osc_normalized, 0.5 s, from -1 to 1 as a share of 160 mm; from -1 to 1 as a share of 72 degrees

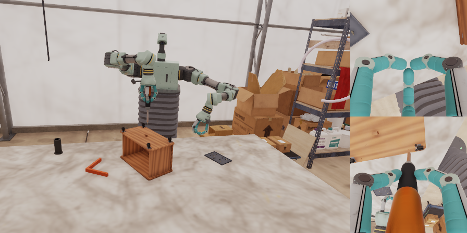R 541 -39 352, 0 3 -100, -100 1 0, 22, tips 0 -21 144, 17 9 144, -15 8 143. L 501 264 147, 8 -34 -94, 62 -72 32, 8, tips 0 11 132, 10 -6 133, -10 -6 132. Base. Camera 1886 92 705, -95 2 -31, 0 100 6

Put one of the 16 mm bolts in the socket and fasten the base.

[0.000, 0.000, 0.000, 0.000, 0.000, 0.000, 0.90, 0.000, 0.000, 0.000, 0.000, 0.000, 0.000, 0.000, 0.000, 0.000, 0.126, 0.260, -0.210, 0.024, 0.186, 0.489, 0.91, 0.000, 0.000, 0.000, -0.008, 0.002, 0.000, 0.006, -0.001, 0.000, 0.000, 0.000, 0.000]
